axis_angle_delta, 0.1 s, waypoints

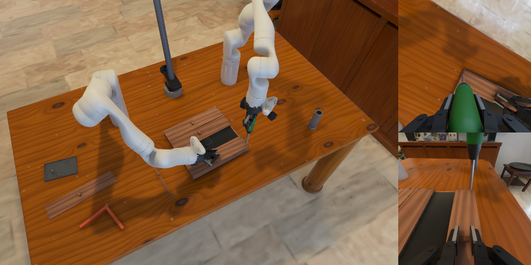R 503 -16 842, -6 82 -57, 100 7 0, 19. L 511 149 983, 1 1 -100, 50 -87 -1, 38. Camera 1078 -391 1966, -51 27 -82, 45 89 1

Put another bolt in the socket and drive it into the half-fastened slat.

right rotation: 0.21 0.50 0.84 0.7
left position: -0.1 0.1 0.3; rotation: -0.31 0.84 0.44 0.2; gripper: 0.0
